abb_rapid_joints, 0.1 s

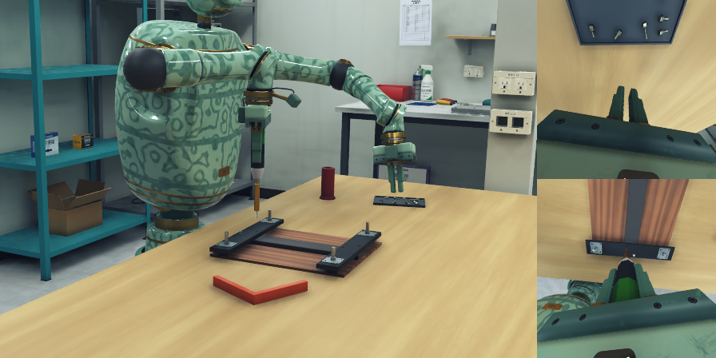R joints 107 61 -93 132 130 -110 86, 380 -239 207, -1 0 -100, 34 -94 0, 30. L joints 93 47 -103 89 105 -62 -28, 575 232 65, 20 -25 -95, 98 8 18, 10. Torso joints 275. Base. Camera 1163 -1779 502, -43 88 -20, 90 44 2
T_ROB_R: MoveAbsJ [106.8,61.3,-92.8,132.0,130.0,-109.6,86.0], vmax, fine, tool0;
T_ROB_R: g_MoveTo 29.6;
T_ROB_L: MoveAbsJ [92.6,46.9,-103.0,89.0,104.9,-62.1,-28.0], vmax, fine, tool0;
T_ROB_L: g_MoveTo 9.7;
Set_torso [275.3];
Set_base [0.0,0.0,0.0];

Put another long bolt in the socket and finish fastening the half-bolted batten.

T_ROB_R: MoveAbsJ [103.8,61.4,-93.2,132.2,125.9,-107.6,85.2], vmax, fine, tool0;
T_ROB_R: g_MoveTo 0.5;
T_ROB_L: MoveAbsJ [94.6,41.4,-105.5,73.2,121.7,-76.7,-18.0], vmax, fine, tool0;
T_ROB_L: g_MoveTo 9.9;
